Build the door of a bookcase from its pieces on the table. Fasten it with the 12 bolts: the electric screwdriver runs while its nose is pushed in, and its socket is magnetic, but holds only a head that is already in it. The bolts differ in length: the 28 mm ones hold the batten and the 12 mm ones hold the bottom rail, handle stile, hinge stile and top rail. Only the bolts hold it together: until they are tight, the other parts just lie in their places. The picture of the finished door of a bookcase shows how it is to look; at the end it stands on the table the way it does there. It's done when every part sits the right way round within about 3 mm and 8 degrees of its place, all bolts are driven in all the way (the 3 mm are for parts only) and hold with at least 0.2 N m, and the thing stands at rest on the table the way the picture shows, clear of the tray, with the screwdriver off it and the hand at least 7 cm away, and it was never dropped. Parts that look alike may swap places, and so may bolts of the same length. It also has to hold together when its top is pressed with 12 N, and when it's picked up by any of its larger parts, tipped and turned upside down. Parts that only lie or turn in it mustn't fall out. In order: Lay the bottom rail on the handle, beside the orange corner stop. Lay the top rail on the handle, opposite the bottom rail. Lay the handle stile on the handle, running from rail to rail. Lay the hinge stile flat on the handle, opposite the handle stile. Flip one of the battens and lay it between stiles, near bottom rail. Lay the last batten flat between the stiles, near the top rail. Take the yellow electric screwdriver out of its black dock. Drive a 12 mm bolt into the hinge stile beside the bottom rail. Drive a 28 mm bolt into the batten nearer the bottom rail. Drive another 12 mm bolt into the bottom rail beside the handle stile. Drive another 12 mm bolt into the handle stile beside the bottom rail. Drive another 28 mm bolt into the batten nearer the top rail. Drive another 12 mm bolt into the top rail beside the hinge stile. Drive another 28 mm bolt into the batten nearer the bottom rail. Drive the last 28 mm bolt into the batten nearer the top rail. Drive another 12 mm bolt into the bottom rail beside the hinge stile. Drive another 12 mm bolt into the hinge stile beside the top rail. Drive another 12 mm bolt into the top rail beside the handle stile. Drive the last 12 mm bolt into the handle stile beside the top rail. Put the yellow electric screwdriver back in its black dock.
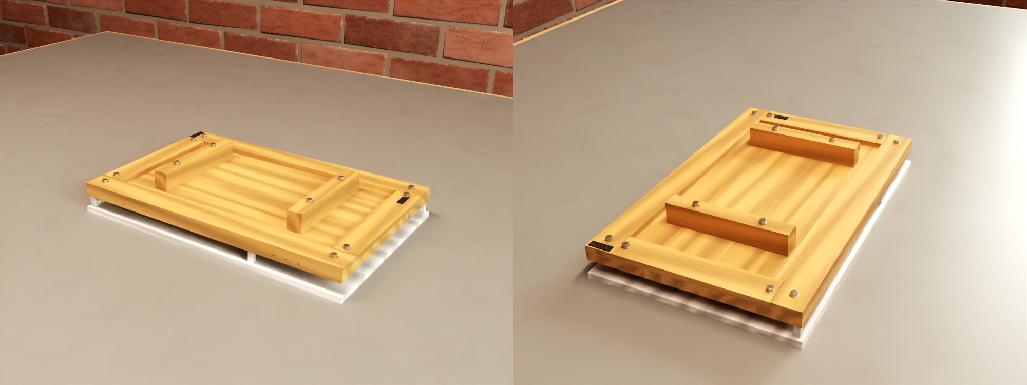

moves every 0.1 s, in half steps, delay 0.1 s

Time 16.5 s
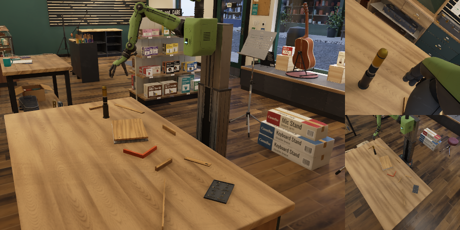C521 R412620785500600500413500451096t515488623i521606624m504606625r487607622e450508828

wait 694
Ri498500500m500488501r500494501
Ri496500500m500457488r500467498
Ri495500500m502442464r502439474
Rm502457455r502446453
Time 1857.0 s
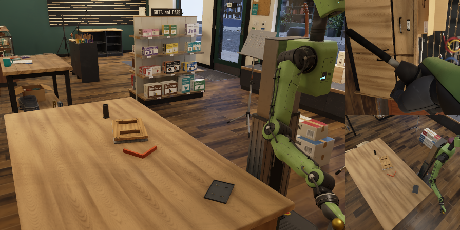C521 R615664411444562444569496427000t535565602i520539566m505538566r490536560e610619524

R503470501m500508494e502470499
R503454503e502454499
R503446503e503448501
R503442503e502444499
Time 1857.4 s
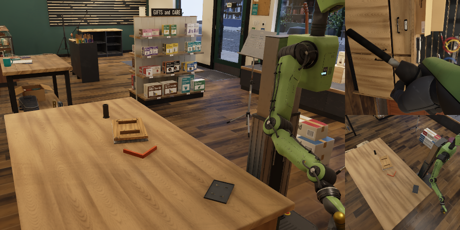C521 R615657411444562444569496427000t535565602i520539566m505538566r490536559e610614524

R503446501e502444499
R503458503e503452501
R503472503e504466500
hold
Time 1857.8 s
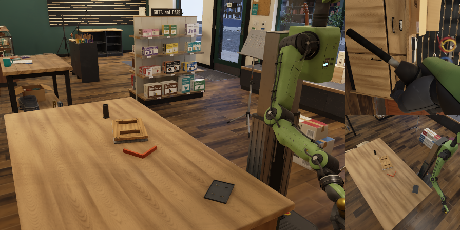C521 R615647411444562444568496427000t535565602i520539566m505538566r490536559e610604524

hold
hold
hold
hold
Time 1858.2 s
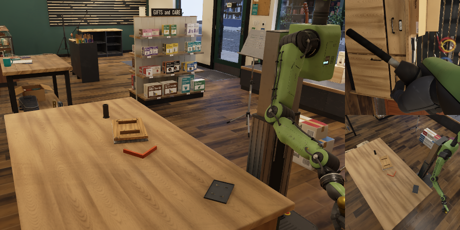C521 R615646411444562444569496427000t535565602i520539566m505538566r490536559e610602524

hold
R503496503
R503484501e500488500
R503468501e500470500
R503452501e502452499
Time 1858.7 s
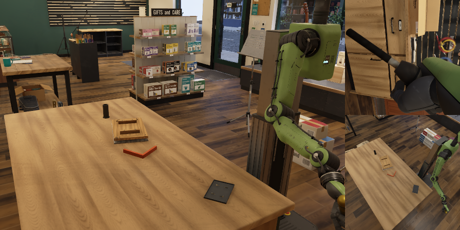C521 R615644411444562444569496427000t535565602i520539566m505538566r490536559e610601524

R503444503e501446502
R503442503e501442502
R503446503e503444501
R502458504e503452501
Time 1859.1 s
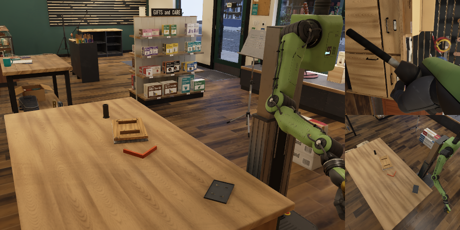C521 R615633411444561444568496427000t535565602i520539566m505538566r490536559e610591524

R502474504e504466500
Rm501508495
hold
hold
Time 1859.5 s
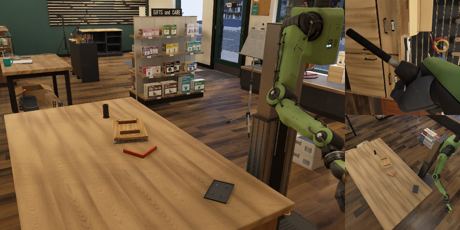C521 R615628411444562444569496427000t535565602i520539566m506538566r490536559e610583524

hold
hold
Rm499508495
R500498506501498502500
R495500513499494507500
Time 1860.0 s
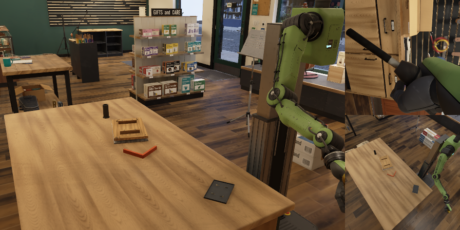C521 R615628411444562444569496427000t535565602i520539566m506538566r490536560e610584524

R488504524496488512500
R482506535497484519500m500508494
R478508546498482522500
R479510554499478524500i501508492
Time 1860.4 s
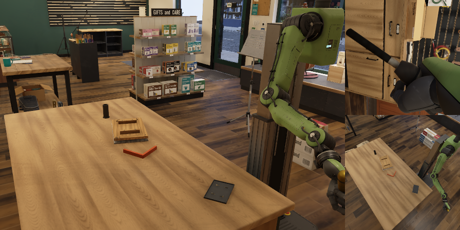C521 R611629416443554438575503434000t535565602i520539566m505538566r490536559e605585529

R480516558500476526500
R479518560502476527500
R479522560502478527500
R480524562504478526500
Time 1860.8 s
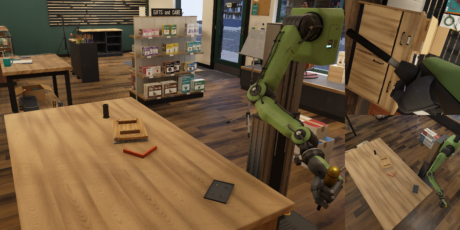C521 R607632427445543429583518447000t535565602i520539566m505538566r490536559e594585539

R482526561505478528500
R482526561505476528500
R480528562507478527500
R478528561507478527500
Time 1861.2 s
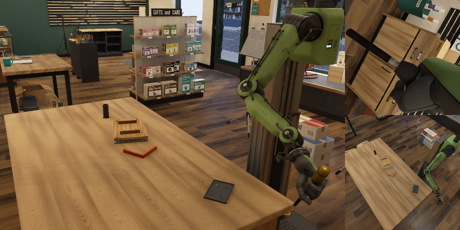C521 R603637439450534421585537462000t535565602i520539566m505538566r490536559e586583547

R477530559507478527500
R475532560508478525500
R475532560508478525500
R475534560509478527500i501508491
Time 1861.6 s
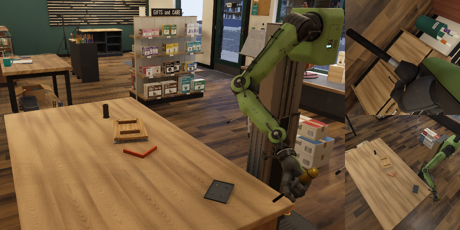C521 R598643450456529415581555477000t535565602i520539566m505538566r490536559e579581554

R474536563509478527500
R472540563509478527500
R470542564510478529500
R469546567510478529500
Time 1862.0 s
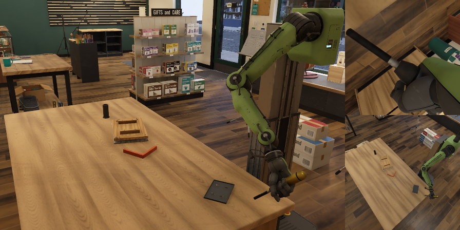C521 R592652461465525410570571493000t535565602i520539566m505538566r490536559e576579561

R469550571511480526500
R468556576512480525500
R471556577512482525500
R478552574513484521500
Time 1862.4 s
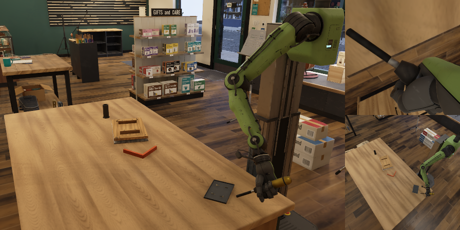C521 R586663475474525407554584507000t535565602i520539566m505538566r490536559e575579568

R485544564511488515500
R490534554509492511500m500508495
R493520540507494508500
R498508522
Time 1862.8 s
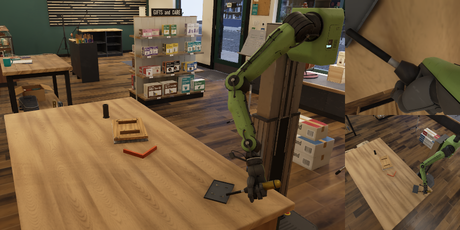C521 R583672487478527406544589516000t535565602i520539566m505538566r490536559e577582574

hold
hold
hold
hold
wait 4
